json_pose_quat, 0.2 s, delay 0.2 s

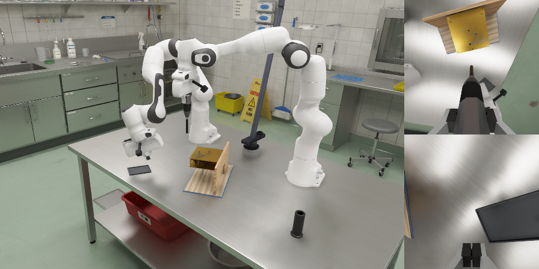R 553 -268 76, -17 31 -93, 58 -73 -35, 2. L 430 -111 401, 1 0 -100, 97 26 1, 33. Camera 1508 967 858, -68 -62 -39, -68 73 3
{"right": {"position": [0.553, -0.268, 0.076], "rotation": [0.179, -0.930, -0.319, 0.032], "gripper": 0.002}, "left": {"position": [0.430, -0.111, 0.401], "rotation": [0.001, 0.609, 0.793, 0.003], "gripper": 0.033}}

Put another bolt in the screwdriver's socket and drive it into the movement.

{"right": {"position": [0.538, -0.257, 0.104], "rotation": [0.300, -0.937, -0.130, 0.122], "gripper": 0.000}, "left": {"position": [0.431, -0.140, 0.399], "rotation": [0.004, 0.610, 0.792, 0.002], "gripper": 0.000}}
